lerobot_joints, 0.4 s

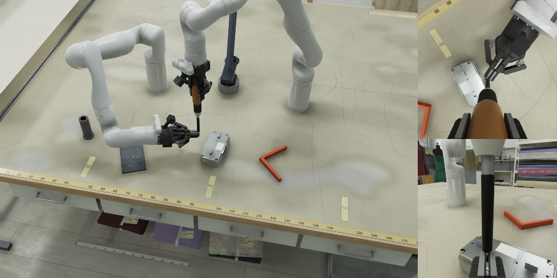R joints -17 71 -25 92 -45 73 -30, 427 -67 101, -42 89 -19, 90 43 0, 2. L joints 41 30 -9 66 5 84 -18, 419 -47 310, 0 0 -100, -53 -85 0, 36. Camera 1592 259 1328, -68 -15 -72, -21 98 -1
{"right_j1.pos": -17.0, "right_j2.pos": 70.7, "right_j3.pos": -25.5, "right_j4.pos": 92.2, "right_j5.pos": -45.0, "right_j6.pos": 72.6, "right_j7.pos": -30.4, "right_grip.pos": 2, "left_j1.pos": 41.2, "left_j2.pos": 30.0, "left_j3.pos": -9.1, "left_j4.pos": 66.3, "left_j5.pos": 4.5, "left_j6.pos": 83.9, "left_j7.pos": -17.8, "left_grip.pos": 42}

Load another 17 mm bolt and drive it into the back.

{"right_j1.pos": -16.9, "right_j2.pos": 70.7, "right_j3.pos": -25.5, "right_j4.pos": 92.1, "right_j5.pos": -45.1, "right_j6.pos": 72.5, "right_j7.pos": -30.4, "right_grip.pos": 9, "left_j1.pos": 41.1, "left_j2.pos": 29.8, "left_j3.pos": -9.2, "left_j4.pos": 66.2, "left_j5.pos": 4.4, "left_j6.pos": 84.0, "left_j7.pos": -17.8, "left_grip.pos": 1}
